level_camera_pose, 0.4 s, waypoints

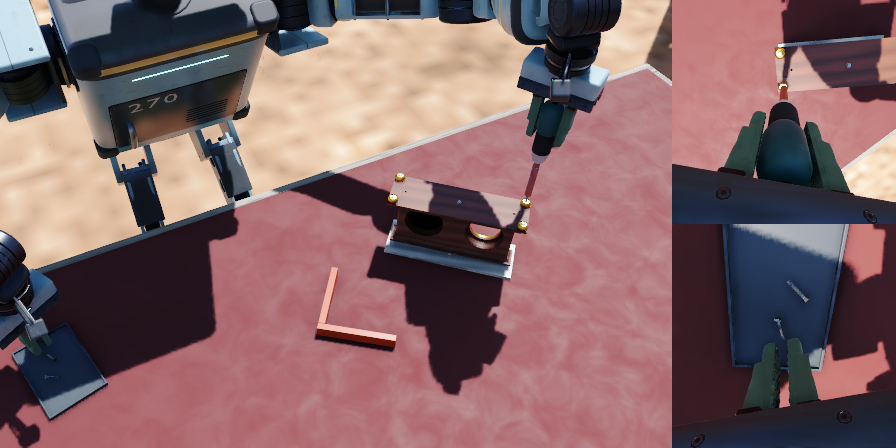R -469 930 578, 0 100 0, -55 0 -84, 9. L 325 676 797, 0 100 -2, -83 1 56, 34. Base. Camera 1727, 0 74 67, 100 0 0
R383732395500600500445500416009 L581669449500600498417501556034 B500500500

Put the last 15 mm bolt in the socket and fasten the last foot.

R383733395500600501445501416010 L582670450499600498417500555000
